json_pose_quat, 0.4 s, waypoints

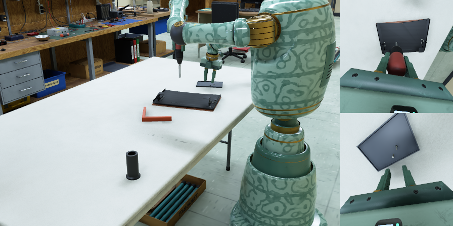R 483 -220 48, 10 2 -99, -99 -6 -10, 33. L 532 28 270, -1 0 -100, -100 9 1, 36. Base. Camera -322 1530 648, 48 -79 -38, -86 -51 -2
{"right": {"position": [0.483, -0.220, 0.048], "rotation": [0.042, -0.727, 0.684, -0.031], "gripper": 0.033}, "left": {"position": [0.532, 0.028, 0.270], "rotation": [0.002, 0.676, -0.737, -0.003], "gripper": 0.036}, "base": [0.000, 0.000, 0.000]}

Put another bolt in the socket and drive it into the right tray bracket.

{"right": {"position": [0.480, -0.273, 0.040], "rotation": [0.001, -0.667, 0.745, 0.001], "gripper": 0.030}, "left": {"rotation": [0.001, 0.681, -0.732, -0.003], "gripper": 0.026}, "base": [0.000, 0.001, 0.000]}
